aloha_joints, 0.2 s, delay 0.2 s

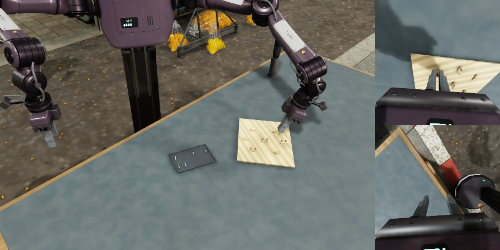R joints 113 54 -122 94 -76 12 37, 504 -330 156, 0 0 -100, -100 0 0, 44. L joints 87 51 -123 45 -68 41 -24, 502 479 30, -8 -32 -94, 94 -34 4, 6. Torso joints 696. Base. Camera 1271 -79 772, -75 18 -64, 24 97 -1
[1.516, 0.890, -2.148, 0.782, -1.183, 0.724, -0.412, 0.05, 1.977, 0.947, -2.130, 1.637, -1.327, 0.216, 0.653, 0.40, 0.696, 0.000, 0.000, 0.000]

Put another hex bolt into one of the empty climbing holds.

[1.513, 0.893, -2.144, 0.786, -1.180, 0.719, -0.409, 0.00, 1.977, 0.948, -2.130, 1.637, -1.326, 0.216, 0.653, 0.40, 0.696, 0.000, 0.000, 0.000]
